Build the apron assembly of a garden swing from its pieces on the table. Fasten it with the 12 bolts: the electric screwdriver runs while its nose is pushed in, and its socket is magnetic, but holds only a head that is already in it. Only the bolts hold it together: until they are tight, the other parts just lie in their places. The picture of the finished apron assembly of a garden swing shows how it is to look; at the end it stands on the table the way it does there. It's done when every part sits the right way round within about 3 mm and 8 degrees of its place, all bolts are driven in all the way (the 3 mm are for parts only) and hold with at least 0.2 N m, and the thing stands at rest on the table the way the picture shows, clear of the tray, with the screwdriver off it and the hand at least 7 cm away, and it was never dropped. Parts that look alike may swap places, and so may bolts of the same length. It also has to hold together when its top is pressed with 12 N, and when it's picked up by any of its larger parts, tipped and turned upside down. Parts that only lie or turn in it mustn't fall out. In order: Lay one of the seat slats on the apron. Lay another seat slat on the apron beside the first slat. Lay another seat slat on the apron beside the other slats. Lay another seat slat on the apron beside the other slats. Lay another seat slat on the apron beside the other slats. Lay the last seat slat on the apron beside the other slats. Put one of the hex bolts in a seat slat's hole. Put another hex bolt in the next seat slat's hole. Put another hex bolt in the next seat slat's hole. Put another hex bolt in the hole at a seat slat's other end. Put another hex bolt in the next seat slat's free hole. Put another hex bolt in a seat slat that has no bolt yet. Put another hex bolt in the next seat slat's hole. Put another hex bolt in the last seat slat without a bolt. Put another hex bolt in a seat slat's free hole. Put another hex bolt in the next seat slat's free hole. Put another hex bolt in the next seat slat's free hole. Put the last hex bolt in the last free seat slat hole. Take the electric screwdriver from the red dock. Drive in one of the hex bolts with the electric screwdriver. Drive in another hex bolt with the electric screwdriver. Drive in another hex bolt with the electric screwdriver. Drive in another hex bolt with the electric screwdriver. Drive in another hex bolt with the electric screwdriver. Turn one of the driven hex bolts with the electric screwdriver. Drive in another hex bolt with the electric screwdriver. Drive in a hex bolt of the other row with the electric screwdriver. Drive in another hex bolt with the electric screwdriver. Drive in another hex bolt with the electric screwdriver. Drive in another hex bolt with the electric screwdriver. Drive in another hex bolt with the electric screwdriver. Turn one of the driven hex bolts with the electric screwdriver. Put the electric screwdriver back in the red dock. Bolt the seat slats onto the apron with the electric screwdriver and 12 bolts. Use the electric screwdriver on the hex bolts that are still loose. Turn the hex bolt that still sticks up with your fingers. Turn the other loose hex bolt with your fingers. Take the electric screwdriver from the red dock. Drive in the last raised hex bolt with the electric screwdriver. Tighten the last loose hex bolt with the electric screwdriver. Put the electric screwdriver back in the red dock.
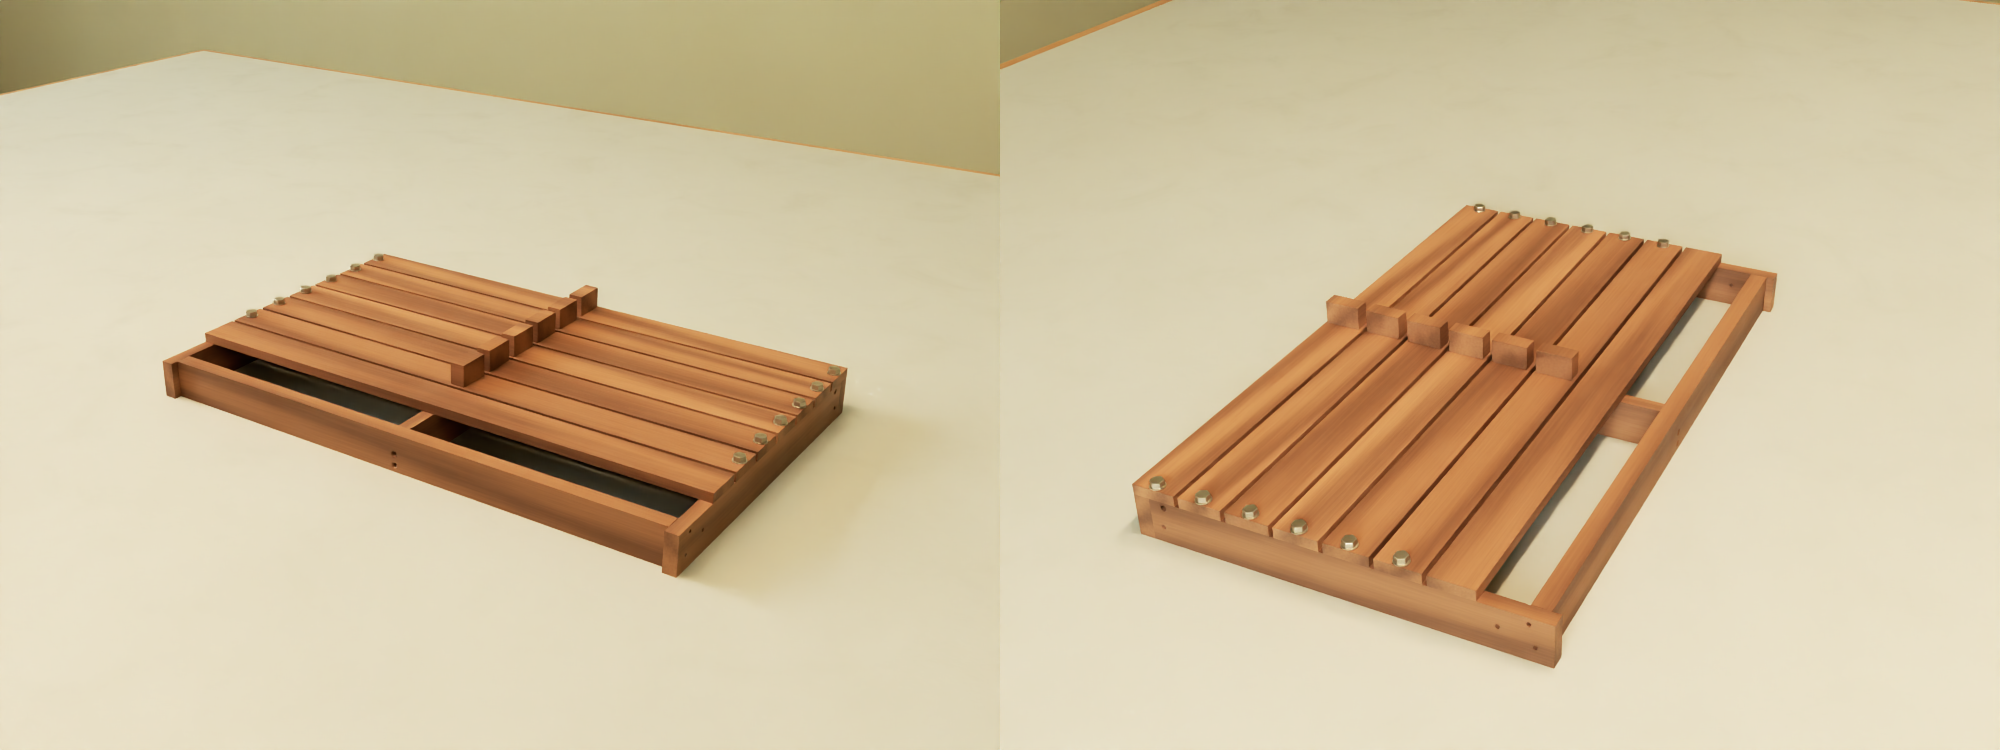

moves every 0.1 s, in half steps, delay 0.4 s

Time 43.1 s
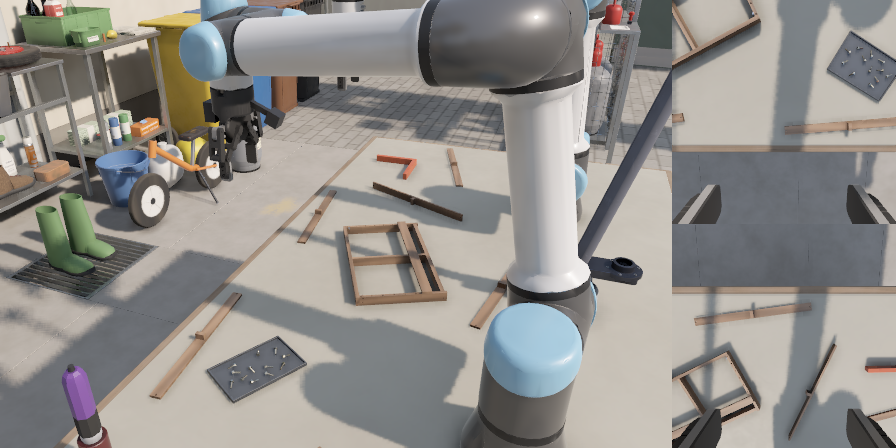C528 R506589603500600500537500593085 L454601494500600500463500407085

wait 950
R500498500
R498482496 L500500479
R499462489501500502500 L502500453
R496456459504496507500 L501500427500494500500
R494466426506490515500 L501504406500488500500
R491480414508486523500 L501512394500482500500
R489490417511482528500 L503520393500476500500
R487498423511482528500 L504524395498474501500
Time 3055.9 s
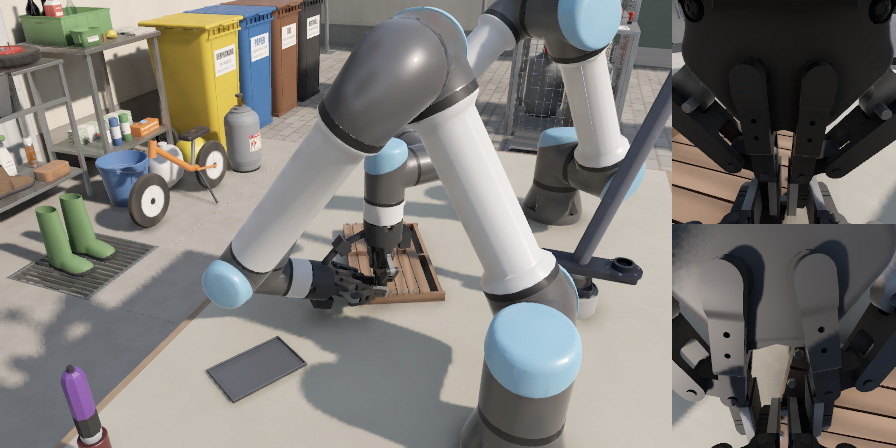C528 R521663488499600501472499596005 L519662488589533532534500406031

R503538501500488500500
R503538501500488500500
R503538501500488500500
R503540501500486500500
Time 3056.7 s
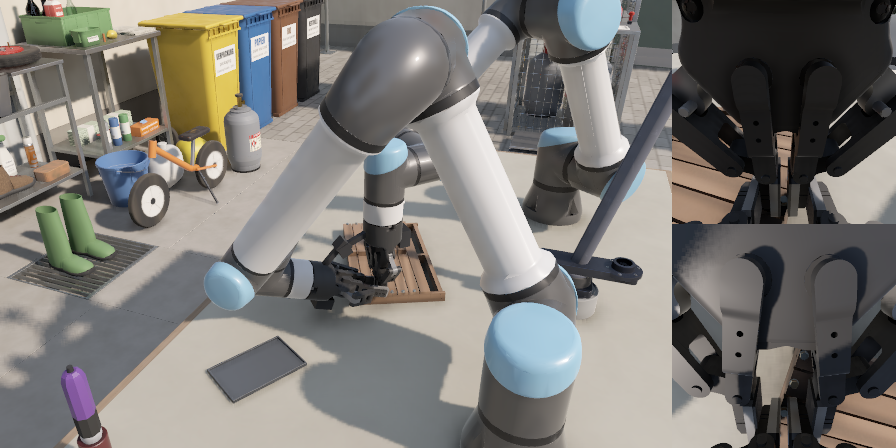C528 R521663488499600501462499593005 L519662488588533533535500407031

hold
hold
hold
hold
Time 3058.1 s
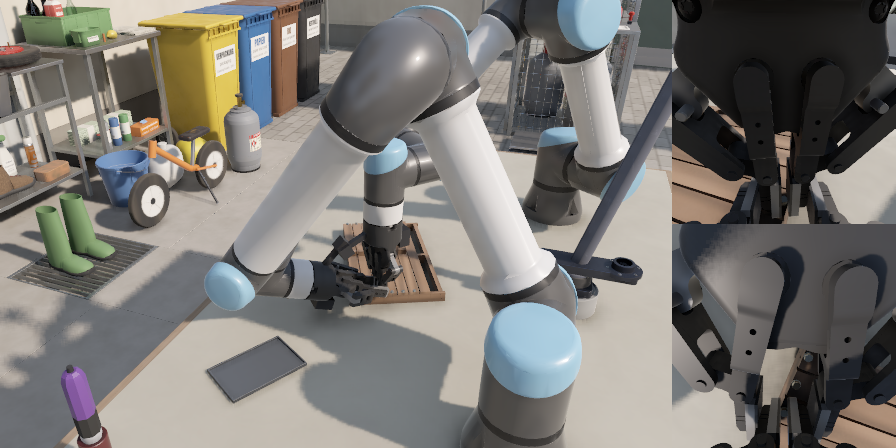C528 R521663488499600501457499590005 L519662488588534534536500407031

hold
L497500499500500500500
L497500499500494500500
L497500499500488500500
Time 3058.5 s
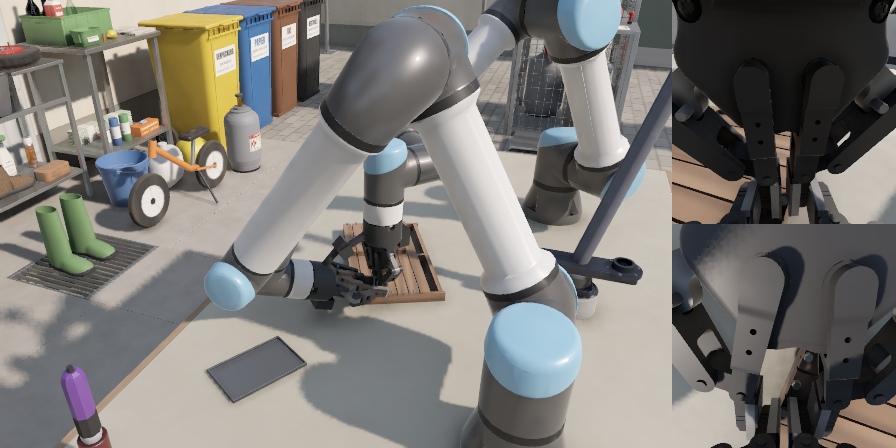C528 R521663488499600500456499590005 L519662488588534534536500407031

L497500499500484500500
L497500499500482500500
L500500500500482500500
L500500500500484500500
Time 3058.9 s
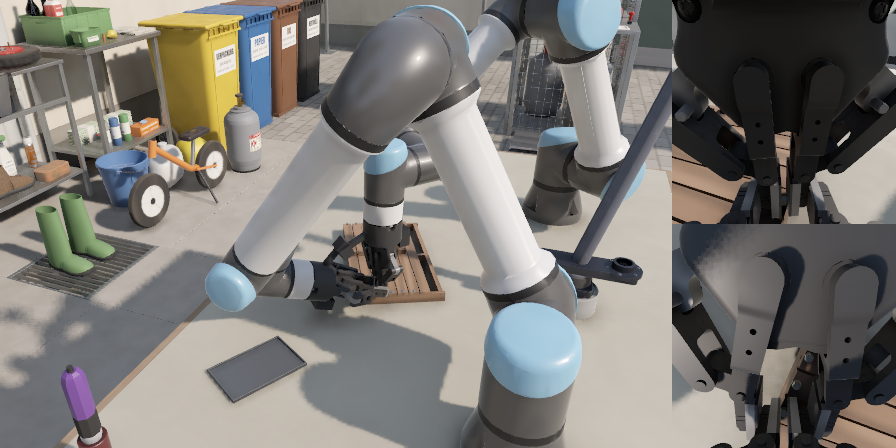C528 R521663488499600501455499589005 L519662488587534536538500408031

L498500501500488500500
L498500501
hold
hold
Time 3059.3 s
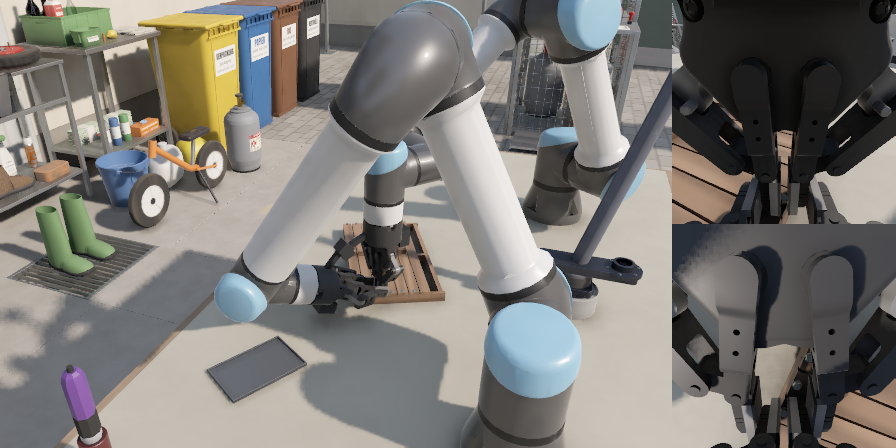C528 R521663488499600501454499589005 L519662487582534546548500412031

hold
hold
hold
hold
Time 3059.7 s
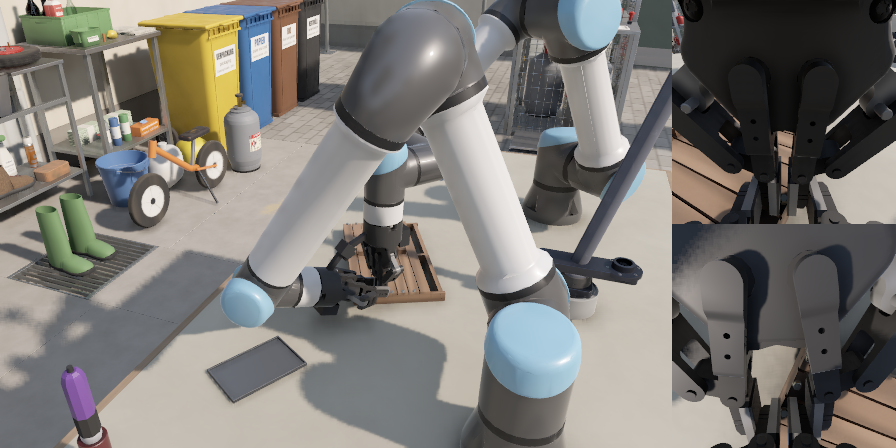C528 R521663488499600501454499589005 L519662487581534548551500414031

hold
hold
R503538501500500500500
R503538501499496498500
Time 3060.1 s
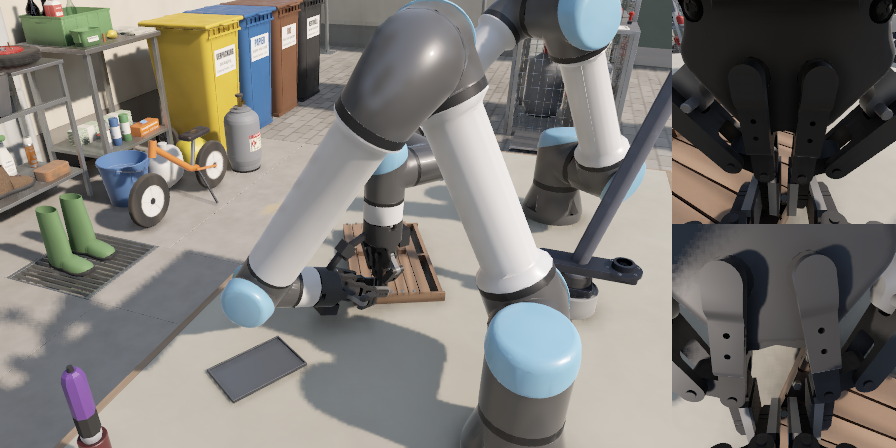C528 R521663488499600501454499589005 L519662487581534548551500414031

R503538501499494498500
R503538501500492500500 L498500501500500500500
R503538501500490500500
R503538501500490500500
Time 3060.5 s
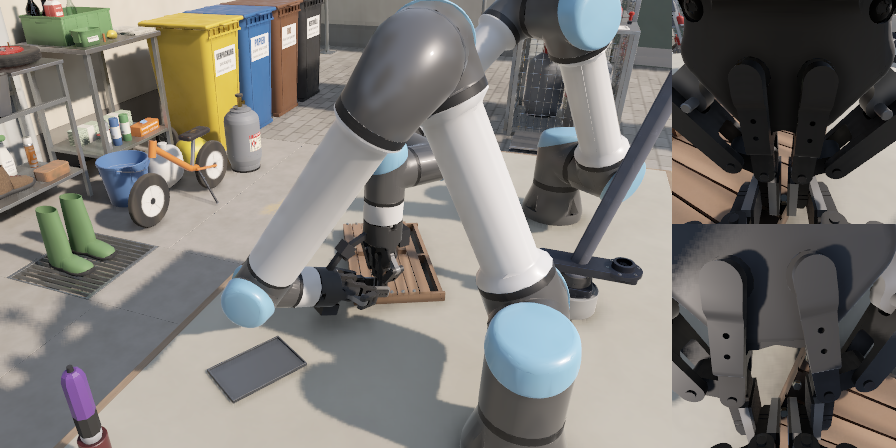C528 R521663488499600501454499589005 L519662487581534548551500414031

R503538501500490500500
R503538501500488500500
R503538501499488498500
R503538501500490500500
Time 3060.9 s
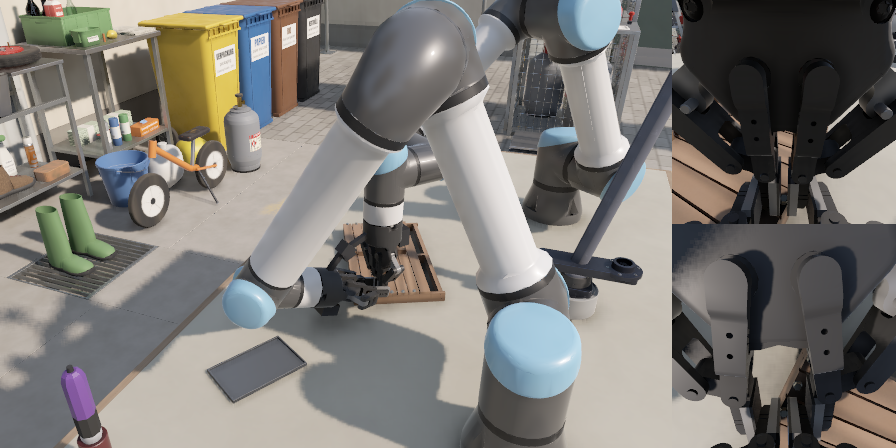C528 R521663488499600501451499587005 L519662487580534549552500415031

R504538503500490500500
R504538503500488500500
R504538503500490500500
hold
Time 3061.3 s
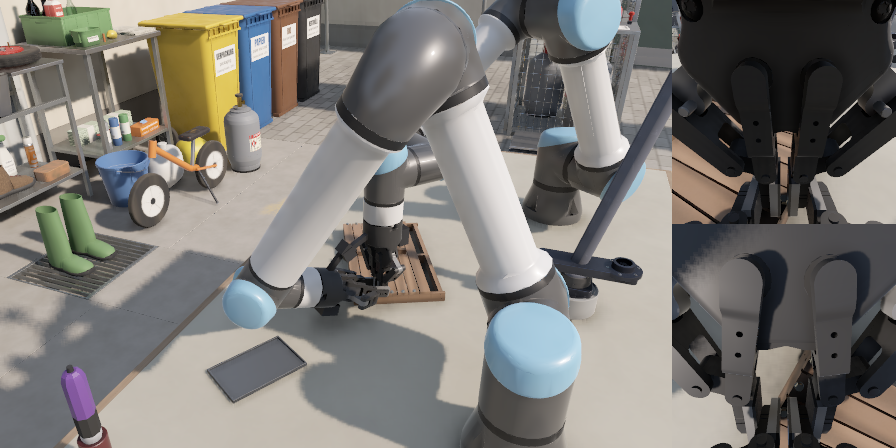C528 R520663488499600501446499584005 L519662487580534549552500415031

R504538503499494498500
hold
hold
hold
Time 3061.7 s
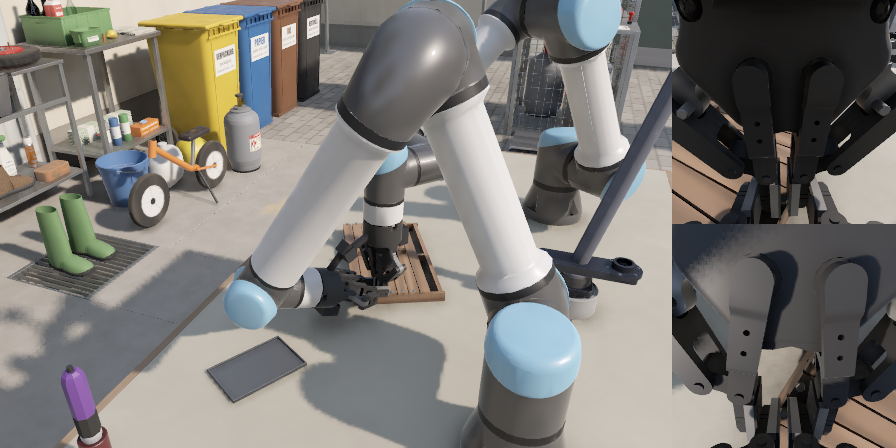C528 R520663488499600501443499582005 L520662487580534549552500415031

hold
hold
R504538503500496500500
hold
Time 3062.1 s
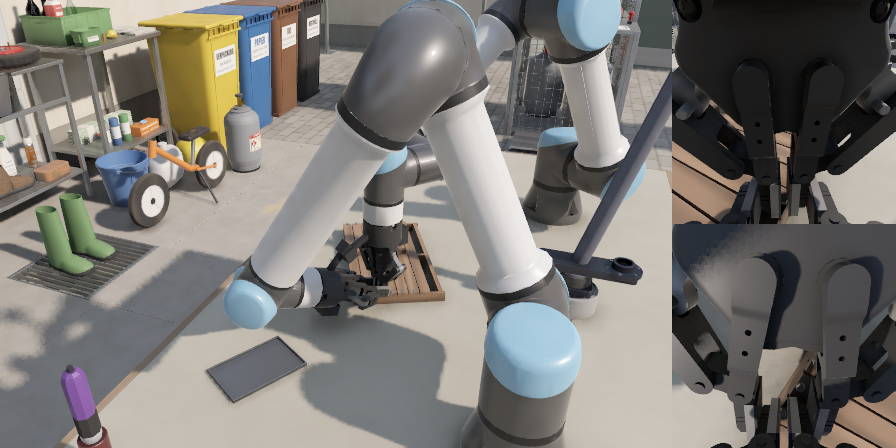C528 R520663488499600500443499582005 L520662487580534549552500415031

hold
hold
hold
hold
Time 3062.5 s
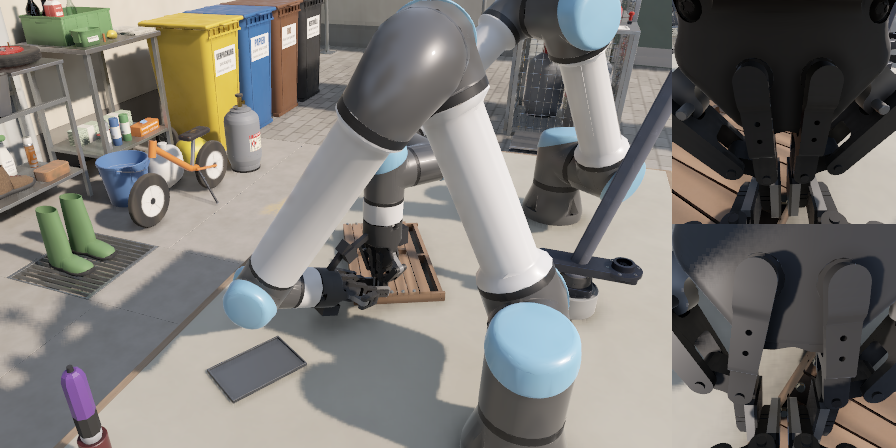C528 R520663488499600500443499582005 L520662487580534549552500415031

hold
hold
hold
hold
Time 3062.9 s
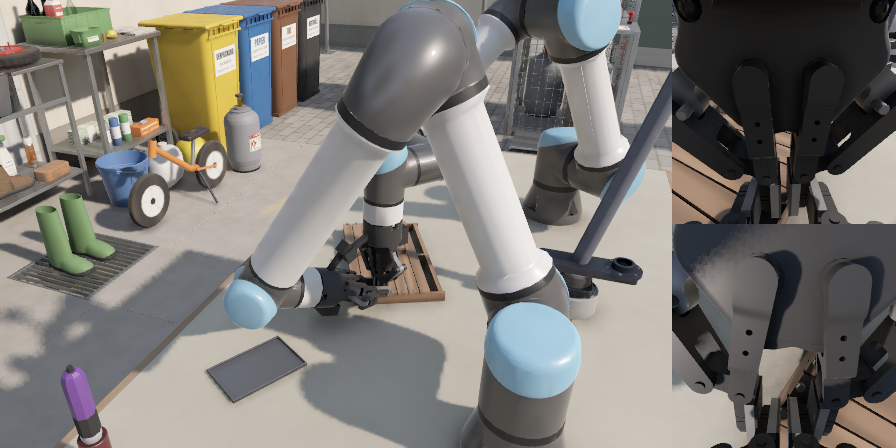C528 R520663488499600500442499582005 L519662487580534549552500415031

hold
hold
hold
hold
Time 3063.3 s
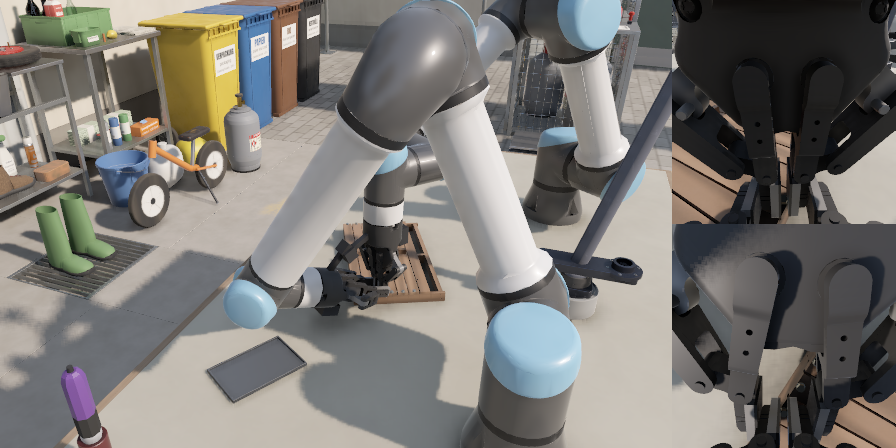C528 R520663488499600500442499582005 L519662487580534549552500415031

hold
hold
hold
hold
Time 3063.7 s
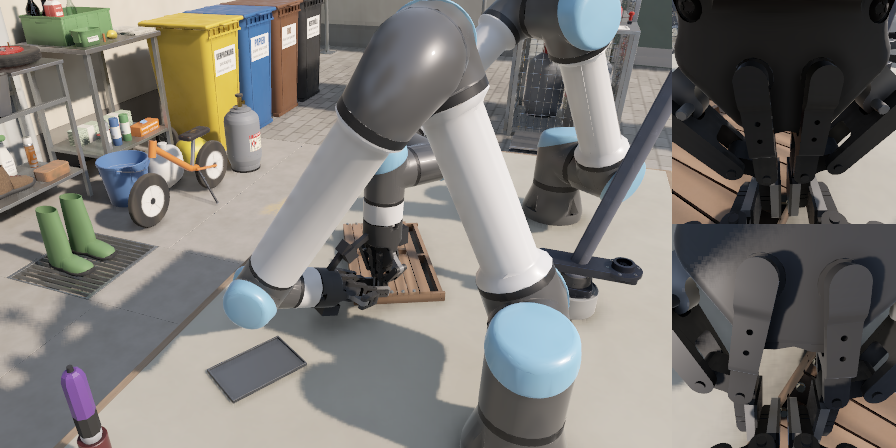C528 R520663488499600500442499582005 L519662487580534549552500415031

hold
hold
hold
hold
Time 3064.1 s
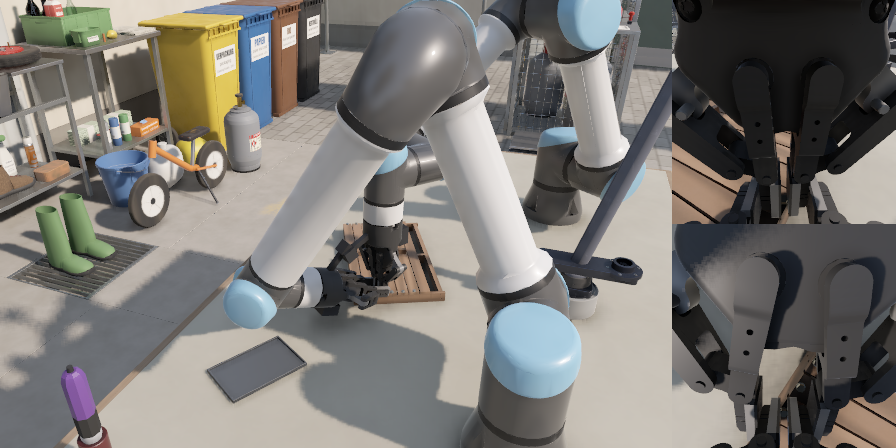C528 R520663488499600500442499582005 L519662487580534549552500415031

hold
hold
hold
hold
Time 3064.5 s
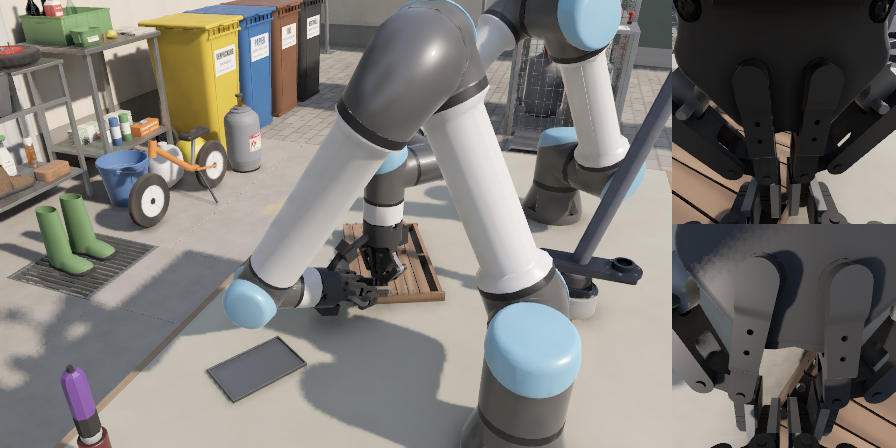C528 R520663488499600500442499582005 L519662487580534549552500415031

hold
hold
hold
hold
